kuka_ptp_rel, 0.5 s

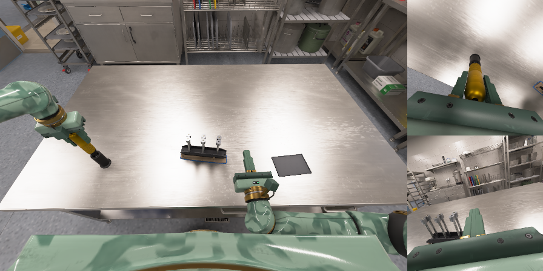R joints 25 41 -91 115 -41 -99 136, 379 -146 945, 100 5 0, 5 -100 0, 0. L joints 70 71 -84 93 106 -88 66, 434 444 942, 0 0 -100, 29 -96 0, 33. Torso joints 404. Base. Head 0 55. Camera 117 1 1430, 57 0 -82, 0 -100 0

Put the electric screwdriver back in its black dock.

L: PTP_REL {A1 -1.29, A2 -0.71, A3 -0.21, A4 -1.09, A5 -1.22, A6 1.84, A7 -0.92}
L: GRIP(23.9)
